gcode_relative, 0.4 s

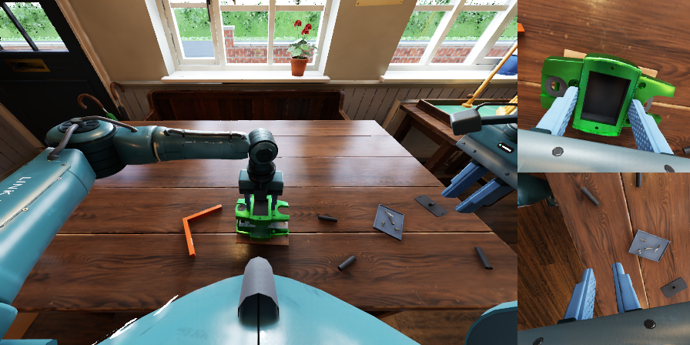R 300 -351 283, 0 0 -100, 100 -6 0, 22. L 422 -7 100, -1 0 -100, -5 -100 0, 62. Base. Head 0 43. Camera 112 -1 522, 73 0 -68, 0 -100 0

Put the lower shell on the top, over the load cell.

T2 G91 G1 X0.0 Y0.0 Z0.0 A0.0 B0.0 C0.0 S52.2
M100 (base) 0.0 -8.2 0.0
